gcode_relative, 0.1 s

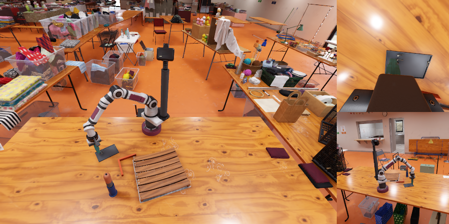R 448 -86 34, -1 0 -100, -98 20 1, 0. Camera 667 728 979, -61 -50 -62, -66 75 5

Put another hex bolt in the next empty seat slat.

G91 G1 X0.4 Y-0.3 Z-5.8
